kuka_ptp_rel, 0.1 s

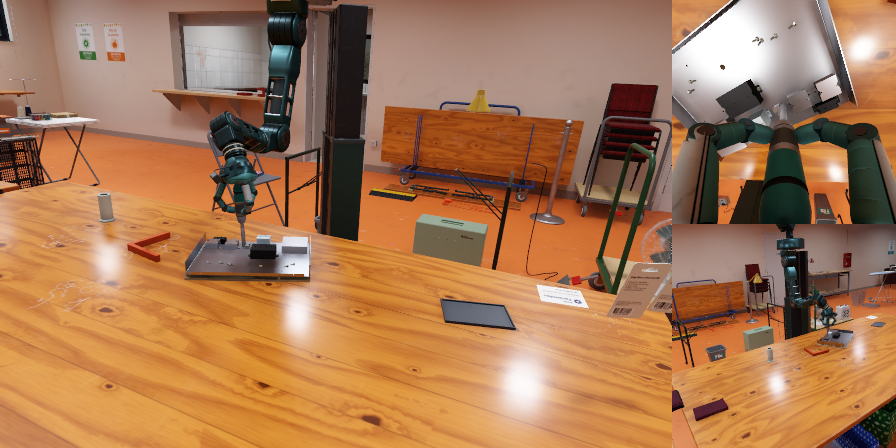R joints -56 8 102 35 -87 128, 233 350 118, -4 1 -100, 41 -91 -3, 24, tips 0 -21 136, 18 11 136, -16 9 136. Torso joints 747. Base. Camera 199 1485 494, -19 -92 -34, -98 19 5

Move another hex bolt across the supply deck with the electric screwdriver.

PTP_REL {A1 0.01, A2 -0.03, A3 0.32, A4 0.00, A5 -0.23, A6 0.15}
GRIP(9.0)
SET_index({index_x 0.0, index_y 0.0, index_z 1.1})
